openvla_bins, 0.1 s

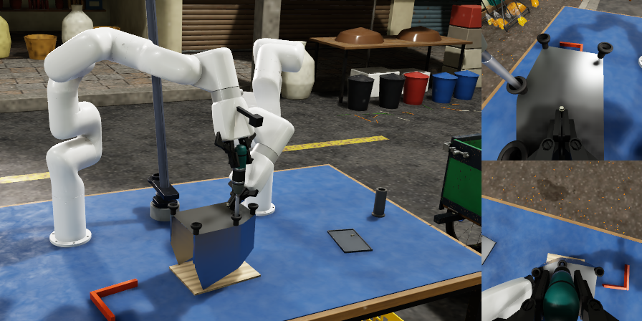R -3 -10 1527, 21 98 5, -74 20 -64, 34. L -17 115 1673, -53 81 -25, -71 -27 65, 2. Camera 882, 5 -94 -34

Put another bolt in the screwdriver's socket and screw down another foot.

128 128 128 128 128 128 1 128 128 128 128 128 128 0
